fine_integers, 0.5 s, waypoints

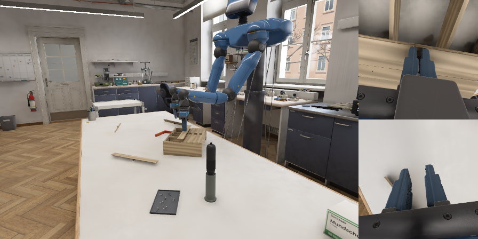R 468 -268 106, -6 18 -98, 100 -1 -6, 24. L 594 167 124, -1 0 -100, -57 -82 0, 7. Base. Camera 1129 1381 501, -37 -90 -23, -92 38 -2
46772,-26807,10599,-21193,-20768,-1261,2363,59413,16658,12412,29949,-9419,-129,667,0,0,0

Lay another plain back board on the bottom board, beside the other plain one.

41863,-35297,9220,-18550,-26403,5093,2163,59332,16753,11956,29949,-9372,-78,0,2,4,6
